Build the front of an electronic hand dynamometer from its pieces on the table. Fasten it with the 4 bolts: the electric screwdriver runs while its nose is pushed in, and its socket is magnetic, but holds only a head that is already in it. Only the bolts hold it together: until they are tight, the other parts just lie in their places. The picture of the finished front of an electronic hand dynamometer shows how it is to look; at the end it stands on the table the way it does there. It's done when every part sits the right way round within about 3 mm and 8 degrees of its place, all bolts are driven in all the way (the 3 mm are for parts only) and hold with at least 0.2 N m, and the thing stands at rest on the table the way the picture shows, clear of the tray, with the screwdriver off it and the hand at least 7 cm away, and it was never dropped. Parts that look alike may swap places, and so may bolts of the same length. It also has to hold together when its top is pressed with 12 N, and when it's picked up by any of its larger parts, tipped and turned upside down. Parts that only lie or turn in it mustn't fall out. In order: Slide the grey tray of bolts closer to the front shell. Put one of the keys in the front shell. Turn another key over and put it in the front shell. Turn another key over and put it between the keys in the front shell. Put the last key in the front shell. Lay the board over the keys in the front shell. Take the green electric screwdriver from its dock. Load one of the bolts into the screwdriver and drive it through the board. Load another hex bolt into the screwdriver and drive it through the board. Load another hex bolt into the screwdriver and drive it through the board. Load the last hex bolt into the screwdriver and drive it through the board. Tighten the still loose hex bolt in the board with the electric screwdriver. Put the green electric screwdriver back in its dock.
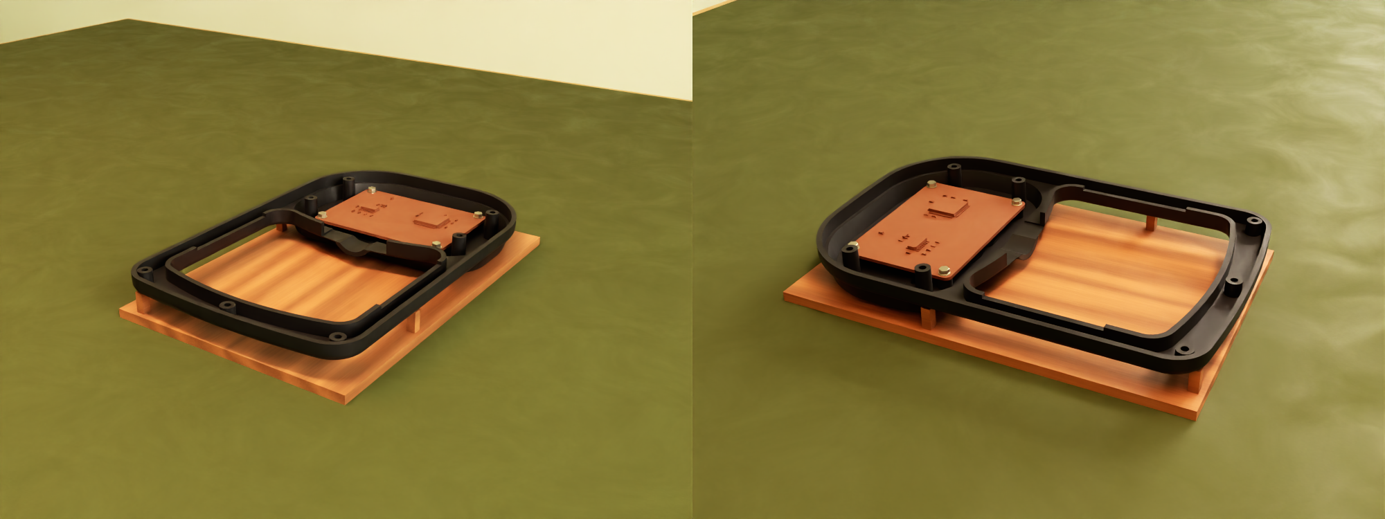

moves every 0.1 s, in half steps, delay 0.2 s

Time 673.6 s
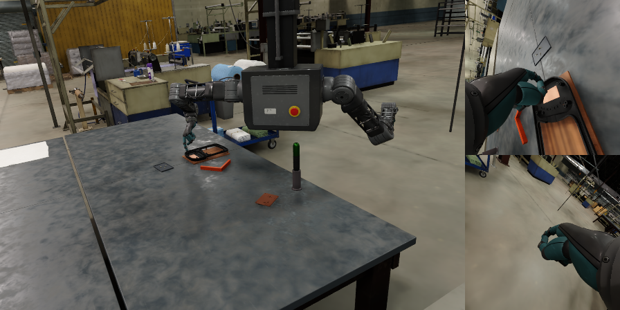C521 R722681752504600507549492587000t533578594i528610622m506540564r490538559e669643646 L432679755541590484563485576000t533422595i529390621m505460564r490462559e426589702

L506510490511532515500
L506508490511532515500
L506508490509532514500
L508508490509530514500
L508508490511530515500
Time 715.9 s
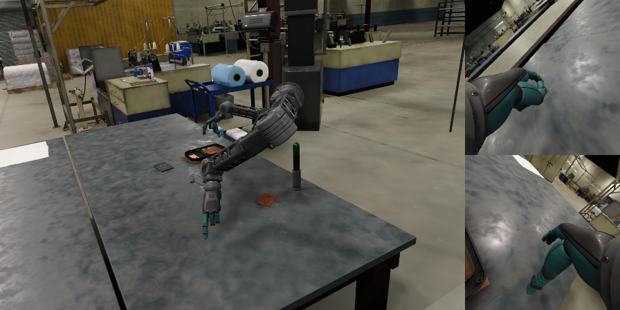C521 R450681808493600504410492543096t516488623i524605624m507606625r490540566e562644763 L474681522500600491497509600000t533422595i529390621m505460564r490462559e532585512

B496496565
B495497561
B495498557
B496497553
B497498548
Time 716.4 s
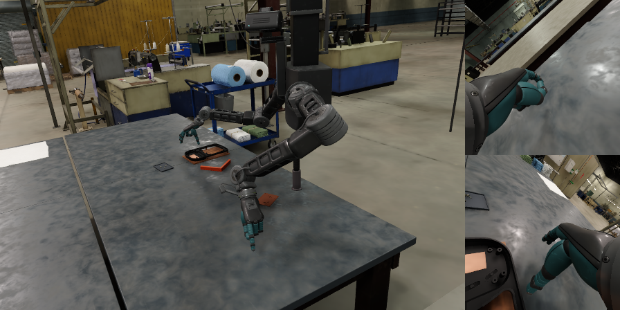C521 R418681774492600502402492520096t516488623i524605624m507606625r490540566e537644757 L510681503502600491473510596000t533422595i529390621m505460564r490462559e570585507

B497499543
B498499537
B498499532
B498499527
B498499522
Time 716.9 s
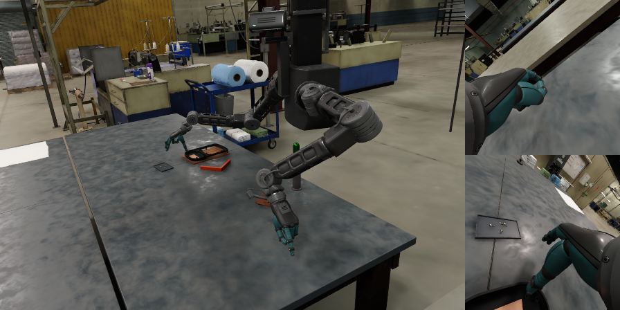C521 R403682747492600500400492504096t516488623i524605624m507606625r490540566e522644750 L537681494504600491458510590000t533422595i529390621m505460564r490462559e596585508

B499500517
B500500511
B500500506
hold
hold
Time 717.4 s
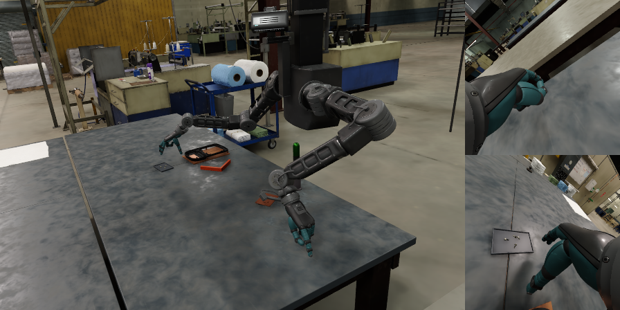C521 R397682736492600500400492498096t516488623i524605624m507606625r490540566e515644745 L547681492505600491452510587000t533422595i529390621m505460564r490462559e607585510

hold
hold
hold
hold
hold
hold
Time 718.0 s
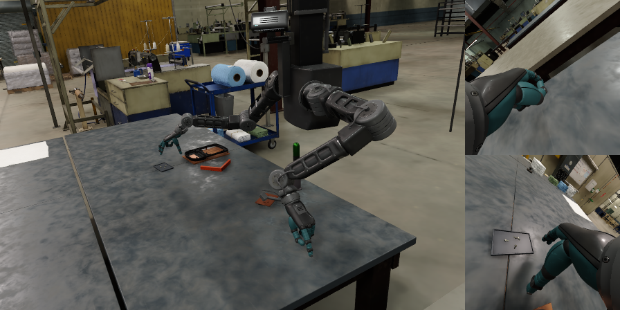C521 R397681736492600500400492497096t516488623i524605624m507606625r490540566e515644745 L548681492505600491452510587000t533422595i529390621m505460564r490462559e608585510

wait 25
R511500488500494500500
R523498475500486500500m500499500
R540500456500478500500
R553498440502470500500t499501500i500499500
R561500431502464500500
R566498427500462500500m500499500
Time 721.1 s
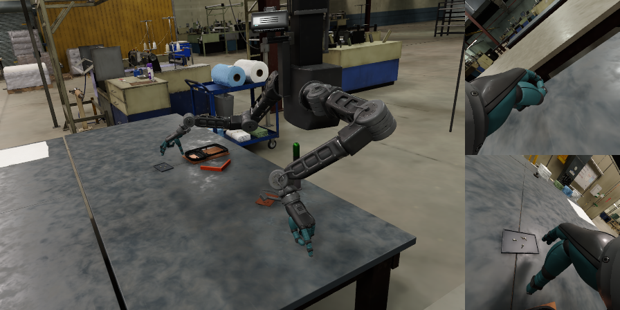C521 R400681732491600499401491491096t516488623i524605624m506606625r490540566e518645747 L548681492505600491452510587000t533422595i529390621m505460564r490462559e608585510

R568498427500462500500
R566496427500462500500t500501501m500499500
R565496429500462498500
R565494429500462498500i500499501m500499500
R565496429500462500500
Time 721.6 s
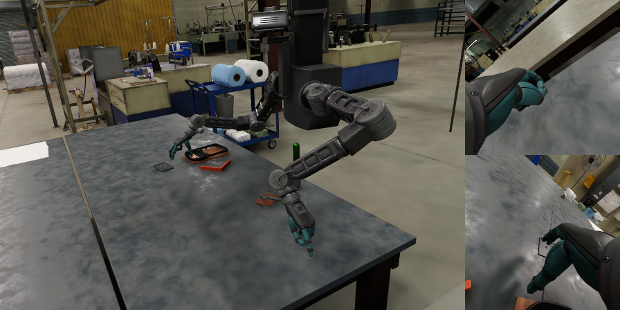C521 R418680712491600498410491457096t515489623i524604625m506605625r490540566e528648751 L548681492505600492452510587000t533422595i529390621m505460564r490462559e608585510

R566496427500460500500m500499500
R568498427502460500500t500501500m500499500
R566498427502462500500i500499500m500499500
R566498427500462498500m500499500
R566496427500462498500t500501501i500499500m500499500
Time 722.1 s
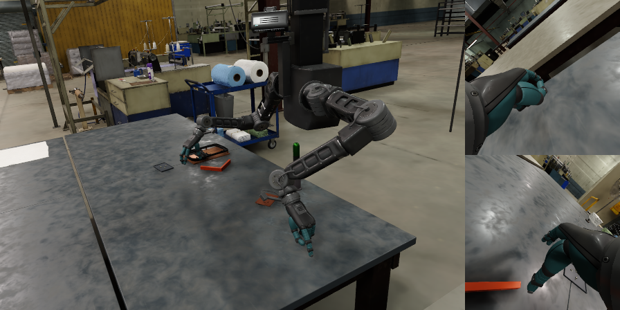C521 R436679693492600497431492428096t515490624i524603625m506603625r490540566e533648754 L548681492505600491452510587000t533422595i529390621m505460564r490462559e608585510

R565496429500462500500m500499500
R563498429500462500500i500499500m500499500e497510486
R563498429500462500500m500499500
R564498427500462500500t500501500m500499500
R564496427502462500500m500499500
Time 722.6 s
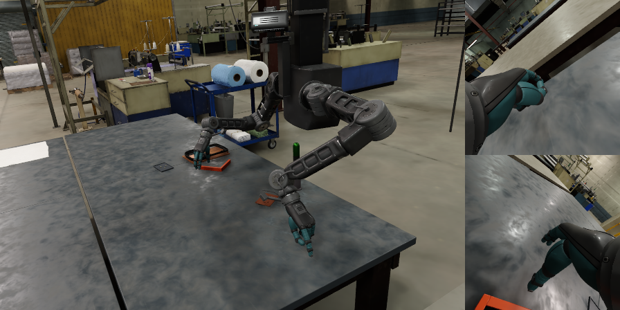C521 R453679674493600495459493409095t515492624i524601625m506602625r490540566e533649753 L548681492505600491452510587000t533422595i529390621m505460564r490462559e608585510

R562494427502462498500i500499500m500499500
R562496425500462498500m500499500
R564498425500462500500t500501500i500499500m500499500
R566498425500464500500m500499500
R566498427502464500500t500501500i500499500m500499500e482512449
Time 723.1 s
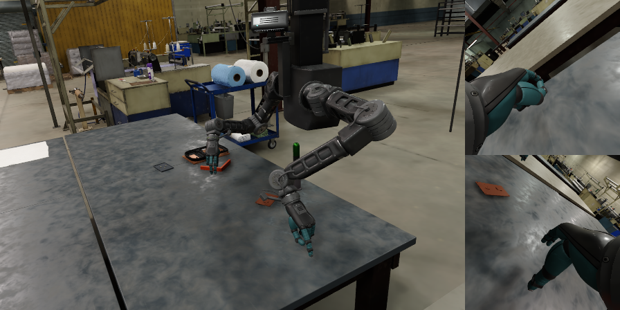C521 R469678655495600494493494400092t515493624i524600625m506601625r490540566e528651746 L548681492505600491452510587000t533422595i529390621m505460564r490462559e608585510

R564496427502462500500m500499500
R564494427500462500500t500501500m500499500
R563494429500462500500m500499500
R563494429502462498500t500501500i500499500m500499500
R566494427502462500500m500499500
